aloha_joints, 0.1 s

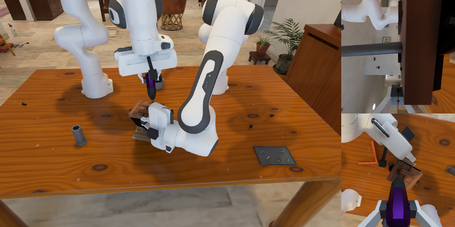R joints 16 -2 22 123 6 58 24, 473 -22 314, -4 6 -100, 19 -98 -7, 32. L joints 11 47 12 99 75 90 -54, 525 -51 152, -53 -85 0, 0 0 -100, 2. Camera 1118 3 669, -78 6 -63, 7 100 1
[0.194, 0.821, 0.217, 1.731, 1.307, 1.566, -0.947, 0.02, 0.273, -0.028, 0.389, 2.151, 0.101, 1.009, 0.421, 0.40]

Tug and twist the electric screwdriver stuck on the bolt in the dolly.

[0.194, 0.821, 0.217, 1.731, 1.307, 1.566, -0.947, 0.00, 0.272, -0.030, 0.388, 2.153, 0.107, 1.008, 0.416, 0.27]
